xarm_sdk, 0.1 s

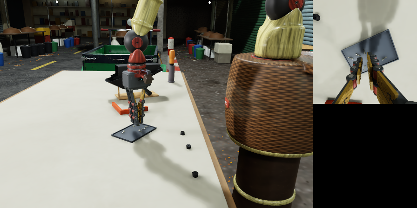R 553 109 51, -1 0 -100, 82 58 -1, 12. Base. Camera 467 990 400, 2 -95 -31, -100 -2 1
arm.set_servo_cartesian([552.9, 109.2, 50.9, -179.5, -0.2, 125.3])
arm.set_gripper_position(79)
base.move(0.0, 0.0, 0.0)

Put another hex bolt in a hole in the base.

arm.set_servo_cartesian([543.7, 122.8, 37.6, -179.7, 0.0, 123.4])
